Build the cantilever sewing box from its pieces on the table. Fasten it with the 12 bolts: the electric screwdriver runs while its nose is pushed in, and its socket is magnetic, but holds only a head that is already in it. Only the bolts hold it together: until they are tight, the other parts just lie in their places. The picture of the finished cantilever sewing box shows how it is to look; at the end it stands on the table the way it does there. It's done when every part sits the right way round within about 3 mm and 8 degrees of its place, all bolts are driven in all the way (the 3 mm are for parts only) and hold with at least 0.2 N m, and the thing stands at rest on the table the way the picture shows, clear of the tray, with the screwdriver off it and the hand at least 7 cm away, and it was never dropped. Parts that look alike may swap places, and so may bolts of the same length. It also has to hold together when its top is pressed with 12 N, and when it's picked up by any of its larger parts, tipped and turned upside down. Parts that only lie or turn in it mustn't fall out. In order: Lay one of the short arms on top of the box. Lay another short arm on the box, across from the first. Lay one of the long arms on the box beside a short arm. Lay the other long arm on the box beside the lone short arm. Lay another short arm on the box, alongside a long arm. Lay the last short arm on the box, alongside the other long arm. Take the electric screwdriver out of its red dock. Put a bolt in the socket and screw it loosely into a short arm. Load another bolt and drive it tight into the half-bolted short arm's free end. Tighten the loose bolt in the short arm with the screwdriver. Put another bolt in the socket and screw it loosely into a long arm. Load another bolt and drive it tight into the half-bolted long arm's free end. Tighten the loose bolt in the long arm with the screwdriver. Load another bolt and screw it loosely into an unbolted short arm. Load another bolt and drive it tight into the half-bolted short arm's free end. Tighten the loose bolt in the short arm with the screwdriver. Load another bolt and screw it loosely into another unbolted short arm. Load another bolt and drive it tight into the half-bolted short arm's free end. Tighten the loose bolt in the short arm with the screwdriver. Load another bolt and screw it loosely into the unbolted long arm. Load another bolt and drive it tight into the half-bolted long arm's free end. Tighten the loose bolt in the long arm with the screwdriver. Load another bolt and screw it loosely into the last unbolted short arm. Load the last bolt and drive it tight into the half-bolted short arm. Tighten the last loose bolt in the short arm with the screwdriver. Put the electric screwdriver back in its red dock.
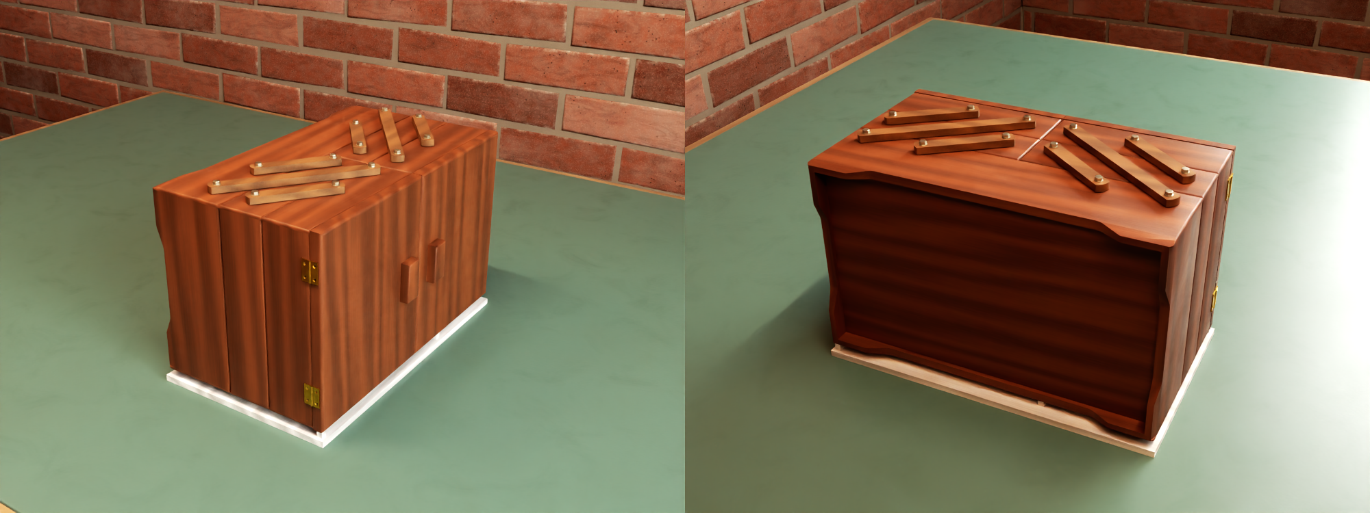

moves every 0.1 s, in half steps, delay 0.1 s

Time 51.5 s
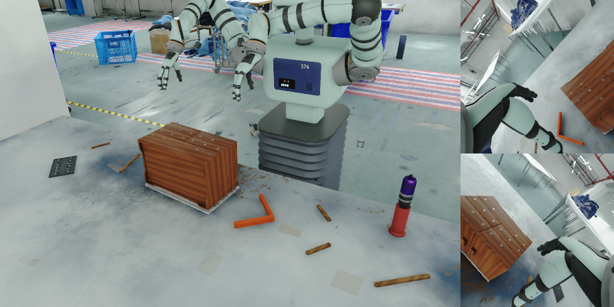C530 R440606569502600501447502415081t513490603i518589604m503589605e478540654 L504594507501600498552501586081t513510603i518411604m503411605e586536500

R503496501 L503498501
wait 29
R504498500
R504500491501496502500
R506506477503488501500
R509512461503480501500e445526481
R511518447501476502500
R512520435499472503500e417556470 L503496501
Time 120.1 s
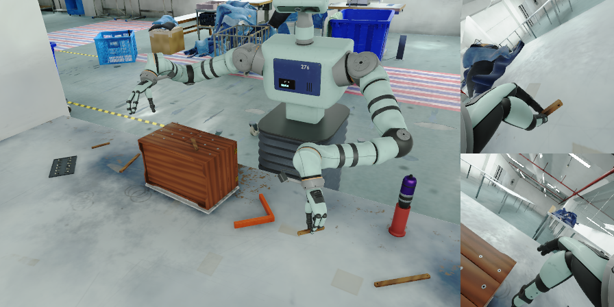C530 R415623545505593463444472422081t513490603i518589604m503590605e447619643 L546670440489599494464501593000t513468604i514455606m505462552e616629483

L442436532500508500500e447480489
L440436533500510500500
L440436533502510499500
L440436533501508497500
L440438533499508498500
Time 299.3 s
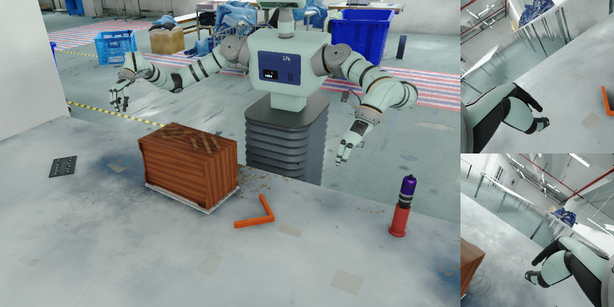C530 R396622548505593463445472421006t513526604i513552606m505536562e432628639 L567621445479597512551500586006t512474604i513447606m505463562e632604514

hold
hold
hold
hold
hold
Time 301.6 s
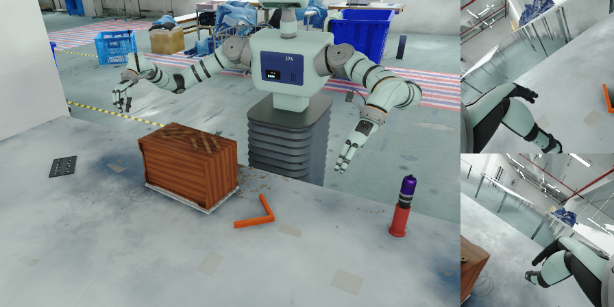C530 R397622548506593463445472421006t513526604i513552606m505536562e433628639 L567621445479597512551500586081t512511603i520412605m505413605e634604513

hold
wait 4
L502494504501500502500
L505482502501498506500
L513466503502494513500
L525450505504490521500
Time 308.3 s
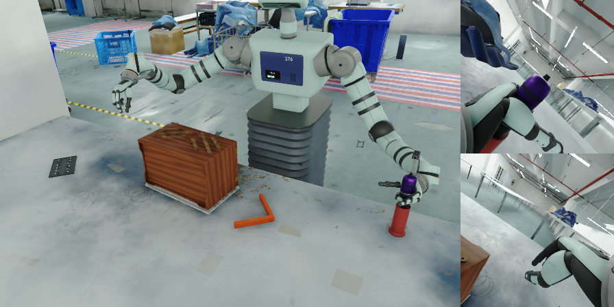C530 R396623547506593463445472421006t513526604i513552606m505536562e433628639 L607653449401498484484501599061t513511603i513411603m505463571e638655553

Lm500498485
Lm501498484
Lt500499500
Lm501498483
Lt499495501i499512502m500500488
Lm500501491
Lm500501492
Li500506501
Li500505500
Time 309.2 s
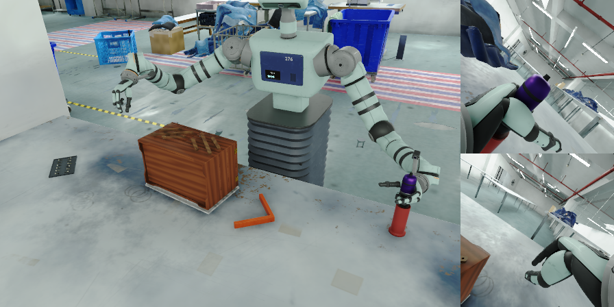C530 R397623547506593463445472421006t513526604i513552606m505536562e433628639 L607653450401498484484501599051t512507604i512422605m505463571e638655553

hold
Li500503500
Li500504500
Li500505500
hold
Li500505500
Li500505500
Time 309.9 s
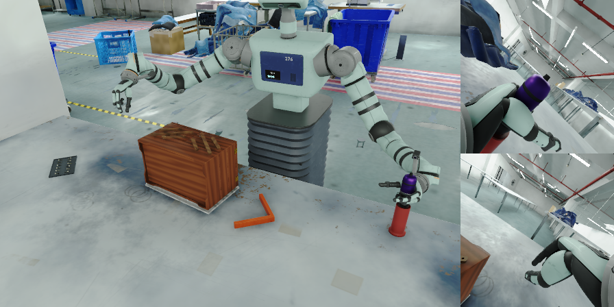C530 R397623547506593463445472421006t513526604i513552606m505536562e433628639 L607653450401498484484501599047t512506604i513432605m505463571e638655553

Li500505500
Li500505500
Li500505500
Li500505500
Li500505500
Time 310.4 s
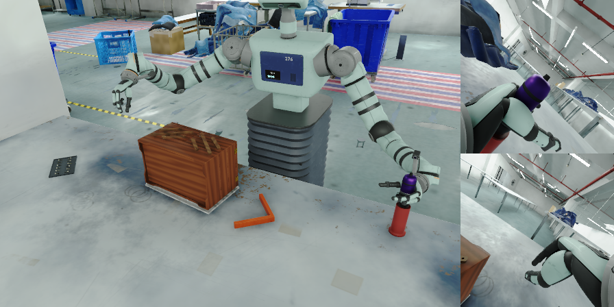C530 R397623547506593463445472421006t513526604i513552606m505536562e433628639 L607653450401498484484501599043t512506604i513439605m505463571e638655553

Li500505500
Li500506500
Li500506500
Li500506500
Li500506500
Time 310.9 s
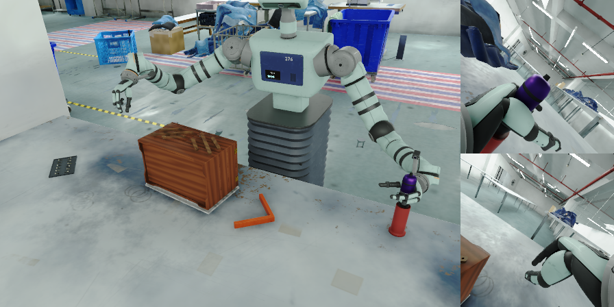C530 R396623547506593463445472421006t513526604i513552606m505536562e433628639 L607653450401498484484501599038t512506604i513447606m505463571e638655553

Li501506500
Li501506500
Li501506500
Lt500499501i500506500
Lt501481502i502515493
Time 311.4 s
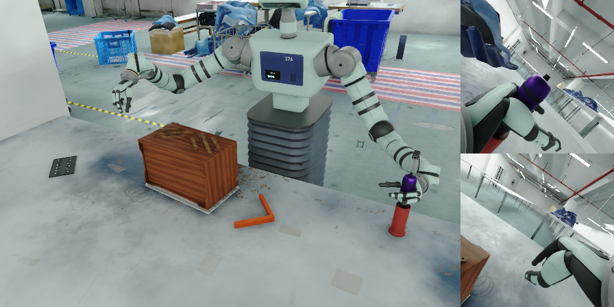C530 R397623547506593463445472421006t513526604i513552606m505536562e433628639 L607653450401498484484501599035t512506604i514454606m505463571e638655553

Lt502462499i506528482
Lt504448491i509534472
Lt503459490i506524480
Lt502474493i503513491
Lt501479494i502511493
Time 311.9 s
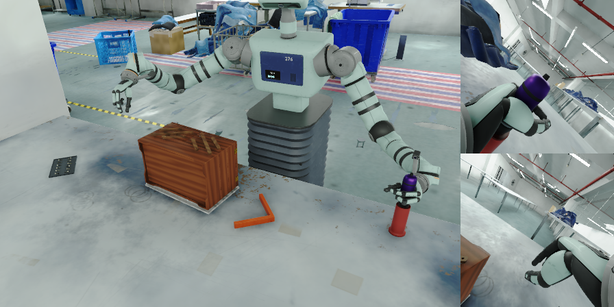C530 R397623547506593463445472421006t513526604i513552606m505536562e433628639 L607653449401498484484501599000t513477604i517471597m505463571e638655553

Lt502479494
Li503513491
hold
hold
Li503513491
Lt503479494
hold
Li502512492
hold
Li502511493
Lt504479493
hold
hold
hold
hold
hold
Lt504479493i502511493
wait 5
L506494504
L506484504
L507466505i503513492
L507450505i503514491
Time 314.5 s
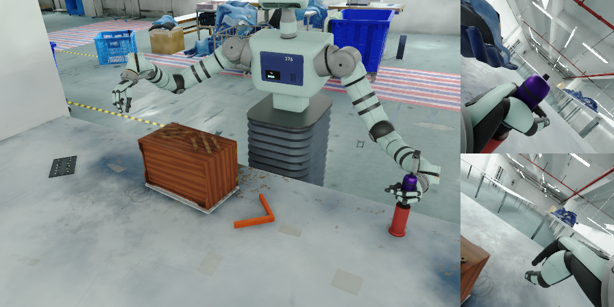C530 R397623547506593463445472421006t513526604i513552606m505536562e433628639 L607651449401497484484501599000t514474603i516468599m505463571e640655553

L504440504
L502436499i502512492
L500436500
L499438503i503512492
L496436504i503514491
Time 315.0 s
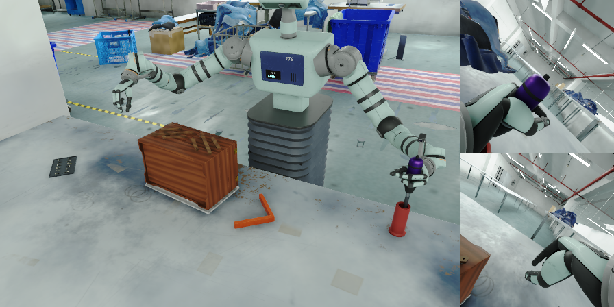C530 R397623547506593463445472421006t513526604i513552606m505536562e433628638 L608635450401498483483501599000t514474603i516469599m505463571e647649553

L492434506
L476436510500502500500i503513491
L453442514i502512493
L436450519500502500500
L424458522500504500500i503512492
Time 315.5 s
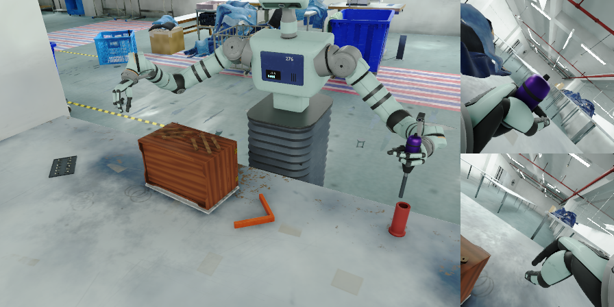C530 R397622547506593463445472421006t513526604i513552606m505536562e433628638 L600620452401498484484500599000t514474603i516468599m505463571e654643551

L420464524
L425466524499502498500
L431470523499504498500i503514491
L437474522
L436478521500502500500e489488474
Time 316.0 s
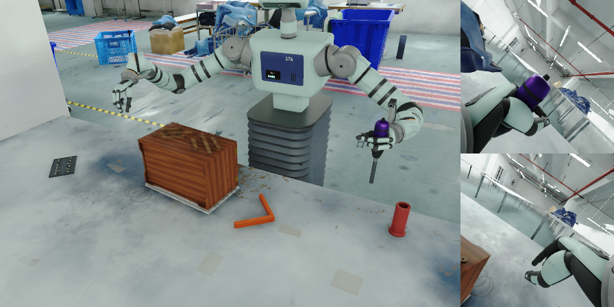C530 R397622547506593463445472421006t513526604i513552606m505536562e433628638 L579612457401498487487500599000t514474603i516468599m505463571e659632546

L434480520500502500500
L428478521499502498500i503513491
L421476521501502497500
L416474524501504497500i503514491
L417472526
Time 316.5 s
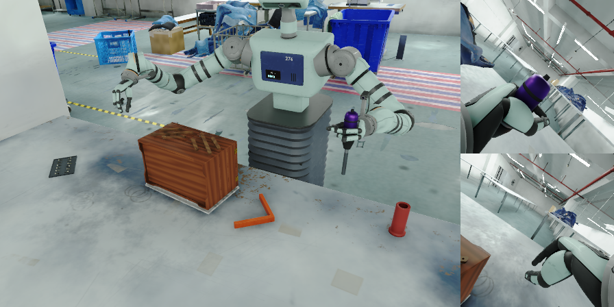C530 R397623547506593463445472421006t513526604i513552606m505536562e433628638 L559607462401498489489500599000t514474603i516468599m505463571e642643539

L419472525500502500500
L418476528500504500500i503513492
L416476529i503512492
L415476527499502498500
L417476526499504498500
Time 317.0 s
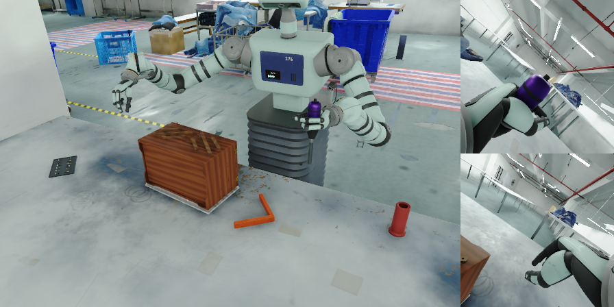C530 R397623548506593463445472421006t513526604i513552606m505536562e433628639 L535601469400498492492500600000t514474603i516468599m505463571e619650533

L419478527i503514490
L436484523500502500500
L459488516
L480490510
hold
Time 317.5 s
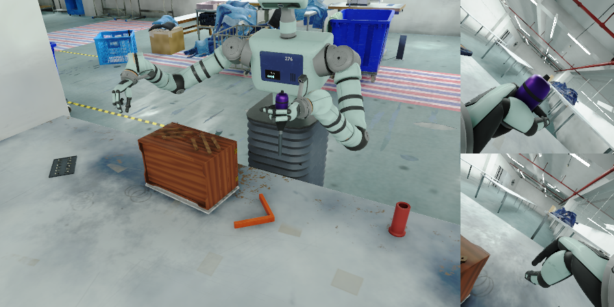C530 R396623548506593463445472421006t513526604i513552606m505536562e433628639 L517597475400498494494501600000t514474603i516469599m505463571e604651532

L503496501
hold
L503496501501502497500
hold
B500496502
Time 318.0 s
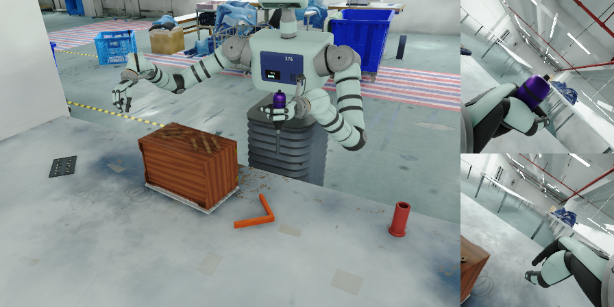C530 R396623548506593463445472421006t513526604i513552606m505536562e433628639 L516597475400499495495500600000t514474603i516469599m505463571e604650531

B499488506
B498479511
B497471515
B496463518
B496456522
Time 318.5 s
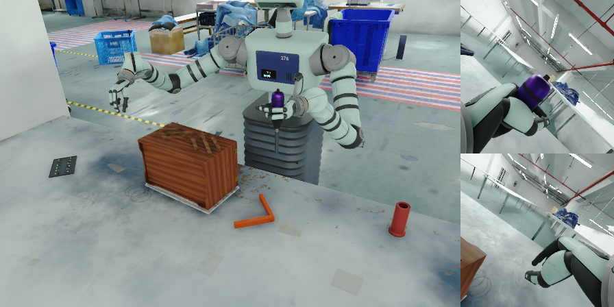C530 R391622547507593463448472419006t513526604i513552606m505536562e422628641 L514597479400499491491500600000t514474603i516469599m505463571e598650541

B496449525
B495444528
B495439531
B495435532
B495433533
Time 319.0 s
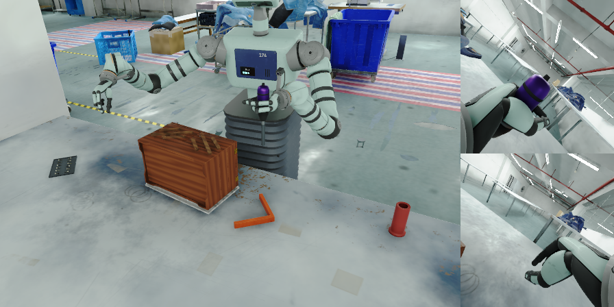C530 R375622547511593464457472414006t513526604i513552606m505536562e395628643 L505597492402499481481500598000t514474603i516469599m505463571e581650563

B495432534
B495432534
B494433534
B494434533
L503496504 B495438531
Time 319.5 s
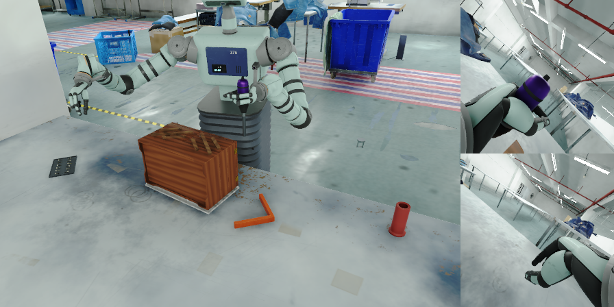C530 R355623544516593466468472409006t513526604i513552606m505536562e363628642 L491597507405499468468500595000t514474603i516469599m505463571e558650587

B496442529
B496448526
B496453523
B496460520
B497468516
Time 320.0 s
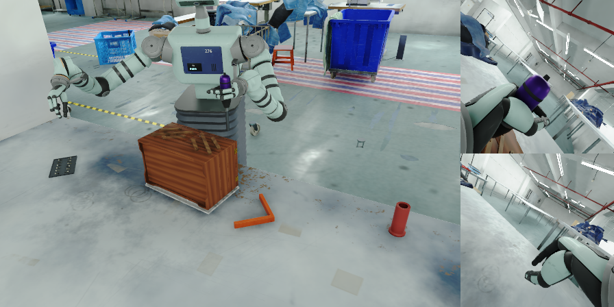C530 R340623540519593468478472407006t513526604i513552606m505536562e339628638 L478597517409499459459500591000t514474603i516469599m505463571e539650603

B498476512
B498484508
hold
hold
hold
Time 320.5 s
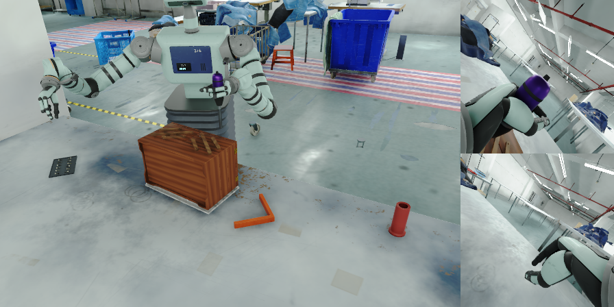C530 R335623539520593468481472406006t513526604i513552606m505536562e333628637 L474597520410499456456500590000t514474603i516469599m505463571e533650607

hold
hold
hold
hold
hold
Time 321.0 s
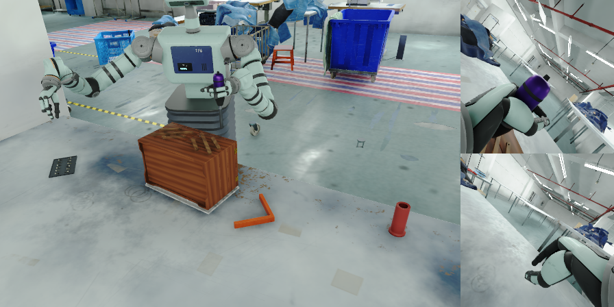C530 R336623539520593468481472406006t513526604i513552606m505536562e333628637 L475597520410499456456500590000t514474603i516469599m505463571e533650607

hold
hold
hold
hold
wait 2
R502500502e496496500 L502494504
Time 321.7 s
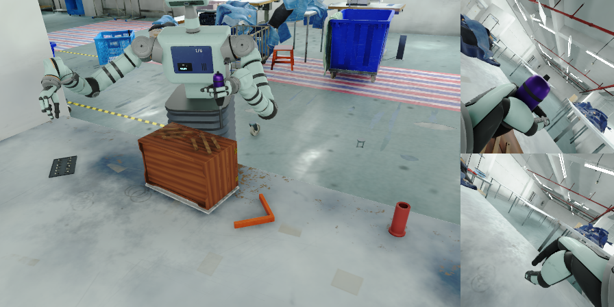C530 R336623539520593468481472406006t513526604i513552606m505536562e333628637 L475597520410499456456500590000t514474603i516469599m505463571e533650607

R502508502e482490509 L502492504
R500518502e475492513 Le499512482
R500526502e475498511 Le499518476
R502528502e474502509 Le498520470
R502528502e476504507 Le500522466
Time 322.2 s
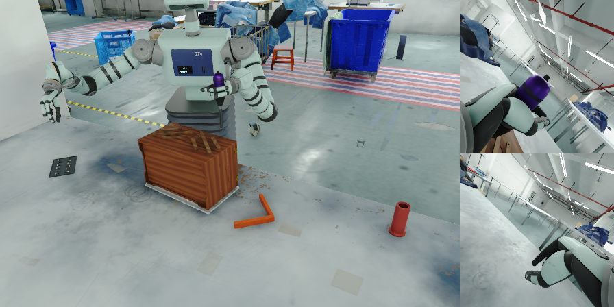C530 R336629539520593469480473406006t513526604i513552606m505536562e327627641 L475597520410499456456500590000t514474603i516469599m505463571e533654602

R502526502e478504507 Le500520466
R502520504e480498507 L500494504e498518472
R502512506e484492507 L502496504e499514478
R500502506e488484505 L502496504
Re492480502
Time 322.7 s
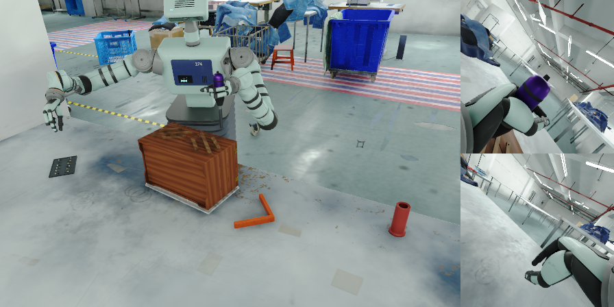C530 R336636539520593469480472406006t513526604i513552606m505536562e322625644 L475597520410499456456500590000t514474603i516469599m505463571e533659596

R502494504
hold
hold
hold
hold
hold
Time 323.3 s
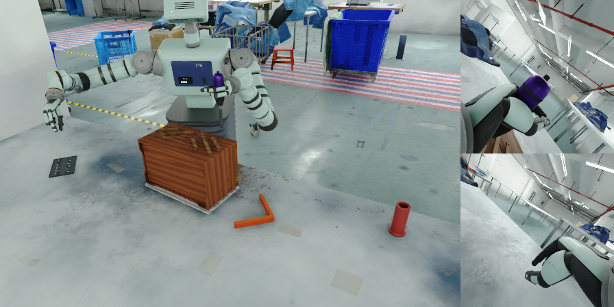C530 R336635539520593468480472406006t513526604i513552606m505536562e321624645 L475597520410499456456500590000t514474603i516469599m505463571e532659596

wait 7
Ri500502500
Rt499493501i499510501
Rt499480502i499523501
Rt500469500i500531499
Rt501470498i501528497
hold
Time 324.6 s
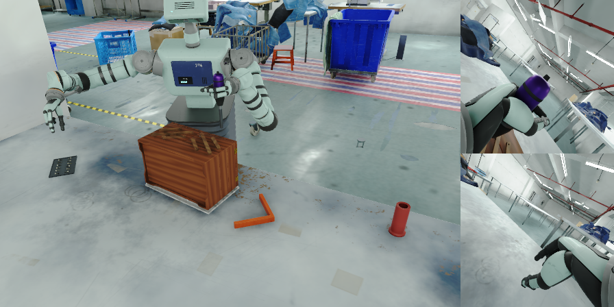C530 R336635539520593469480472406040t512504606i512578607m505536562e321624645 L475597520410499456456500590000t514474603i516469599m505463571e532659596

hold
Rt500496499
hold
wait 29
R500498504
R494502508502502502500
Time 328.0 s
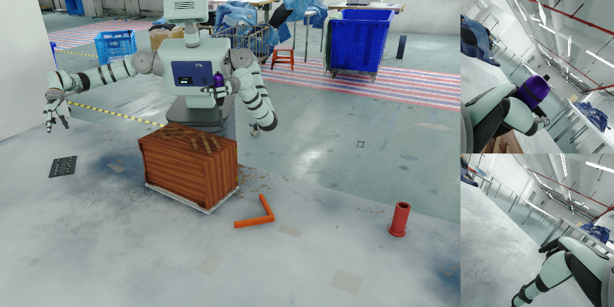C530 R336635539520593469480472406061t513489603i513589604m505536562e321624645 L475597520410499456456500590000t514474603i516469599m505463571e532659596

R485508513506504506500t500502501i500498501
R469520520515506511500t500508501i500493501
R457532524521510515500t500510498i500488495
R447536529523512517500t500511494i500488492
R442538531523512517500t500512488i500488487
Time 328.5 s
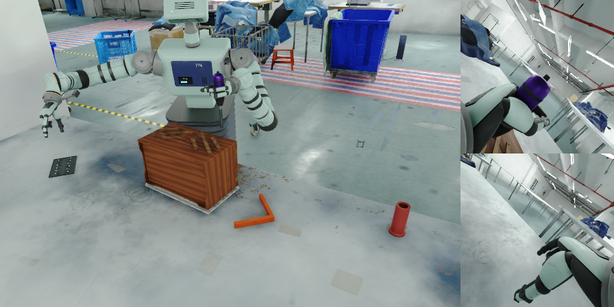C530 R325643544508598481476484404044t513500602i513576601m505536562e320620647 L475597520410499456456500590000t514474603i516469599m505463571e532659596

R444540531525512519500t500511488i500490490
R446538531525512519500t500512491i500490494
R446538533525512519500t501511496i501490498
R444540533525512519500t501509499i501489500
R446538533523512519500t501511500i501488500
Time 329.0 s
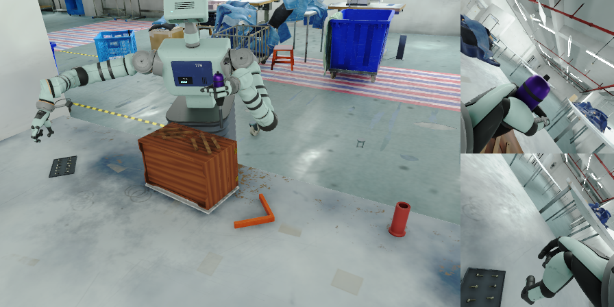C530 R308655554491599505466502406019t514516591i514560592m505536562e319618648 L475597520410499456456500590000t514474603i516469599m505463571e532659596

R450536531521510517500i501495500
R461526524517508513500i501495500
R477516515513506509500t500505500
R490506509t499495499i500497499
Rt500497499i500496499m500500498
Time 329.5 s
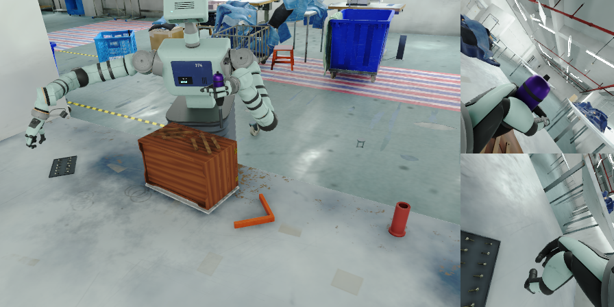C530 R299662559481596519460511409006t514525591i515552592m505536562e320619647 L475597520410499456456500590000t514474603i516469599m505463571e532659596

R502494504500500502500t500498499m500500497
hold
Rm500500497
Rt500501499m500500497
Rt500501499
Rm500500498
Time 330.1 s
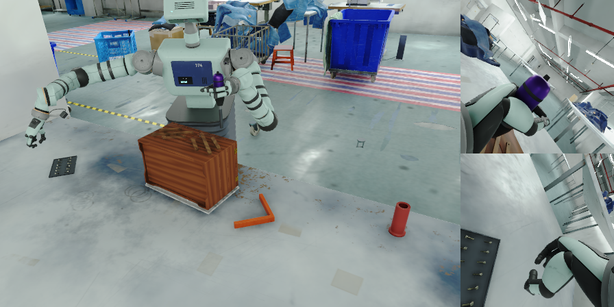C530 R299662560481596520460510409006t514524589i515549591m506536557e320618647 L475597520410499456456500590000t514474603i516469599m505463571e532659596

Rm500501498
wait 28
R506498504498498498500
R510502503498496494500
R518510507495494486500
R529518510491490478500
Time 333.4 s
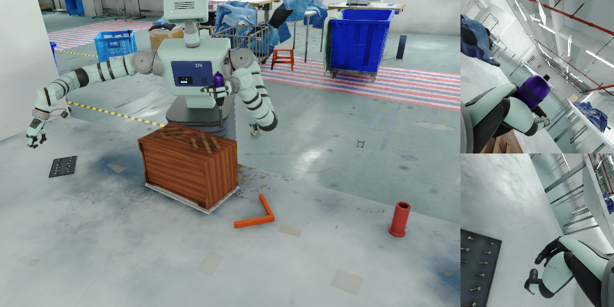C530 R300663560484597518462511408006t514524589i515549591m506537555e319619648 L475597520410499456456500590000t514474603i516469599m505463571e532659596

R535524512489488475500
R537530514488486473500
R535532514488486471500
R533534514488486469500
R531536512488486469500
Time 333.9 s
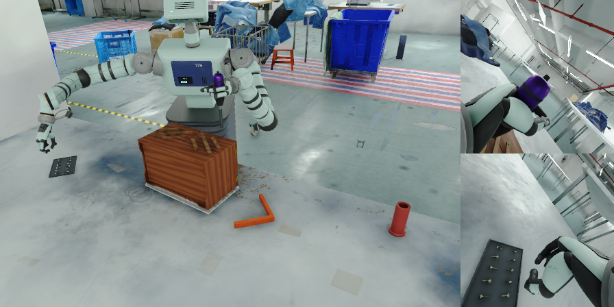C530 R310672562507599507476509403006t514524589i515549591m506537555e319624656 L475597520410499456456500590000t514474603i516469599m505463571e533659596

R528538508488486471500
R522538507488486473500
R516538507489488477500
R510532505491492482500
R504520504495496490500
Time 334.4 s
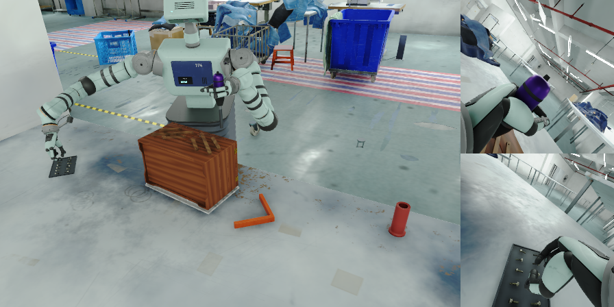C530 R317683564532595499490503401006t514524589i515549591m506537555e322636658 L475597520410499456456500590000t514474603i516469599m505463571e532659596

R502510502
hold
hold
hold
hold
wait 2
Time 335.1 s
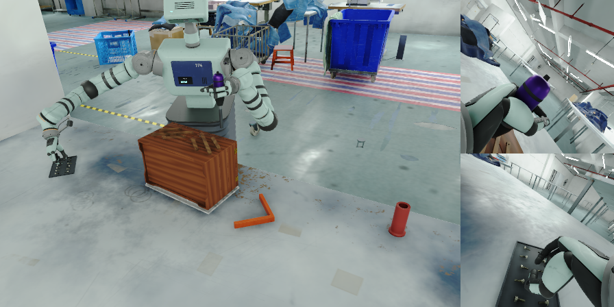C530 R317686563535594499491502400006t514524589i515549591m506537555e323638658 L475597520410499456456500590000t514474603i516469599m505463571e532659596

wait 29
Rt500501500i500499499
R510500503t501504499i501496498
R518504505500502500500t501507498i501494496m500500499
R518510503500504500500i501495497m500500498
R518512501500504500500t500500502i499506503m500499507
R512512501
